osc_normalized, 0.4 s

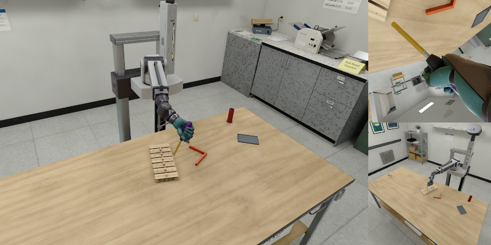R 738 -130 1021, 98 -20 -1, 16 78 -61, 0, tips 34 65 102, 19 32 74, 5 29 74, -8 26 68, -20 28 66. Base. Camera 1591 -749 1815, -69 47 -55, 53 85 6

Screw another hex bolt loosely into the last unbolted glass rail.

[0.001, -0.015, 0.000, 0.005, 0.000, 0.000, 1.00, 0.000, 0.000, 0.000, 0.000, 0.000, 0.000, 0.000, 0.000, 0.000, 0.000, 0.000, 0.000, 0.000, 0.000, 0.000, 0.000, 0.148, 0.000]
